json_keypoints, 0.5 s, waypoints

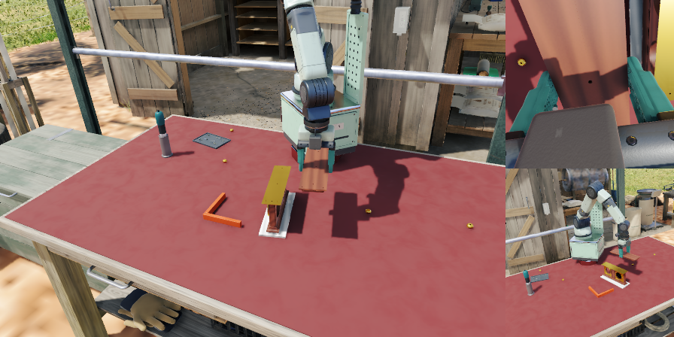R 175 369 184, 0 0 -100, 87 -49 0, 73. Camera 602 1270 760, -22 -84 -50, -95 29 -7
{"arm": {"points": [175.8, 369.6, 303.9, 135.1, 392.2, 184.0, 215.7, 346.3, 183.9]}}

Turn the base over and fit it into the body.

{"arm": {"points": [231.4, 338.2, 286.0, 195.6, 359.3, 166.0, 267.5, 318.3, 165.9]}}
